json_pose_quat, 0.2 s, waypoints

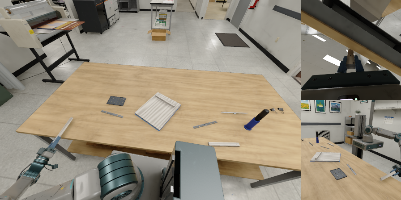R 610 -177 23, 3 -100 0, 82 3 -57, 21. Base. Head -80 47. Camera -62 71 786, 12 -67 -73, -98 -17 0
{"arm": {"position": [0.610, -0.177, 0.023], "rotation": [0.337, 0.317, 0.634, -0.620], "gripper": 0.021}, "base": [0.000, 0.000, 0.000], "head": [-1.395, 0.816]}

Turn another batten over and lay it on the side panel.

{"arm": {"position": [0.610, -0.177, 0.022], "rotation": [0.450, 0.433, 0.561, -0.543], "gripper": 0.000}}
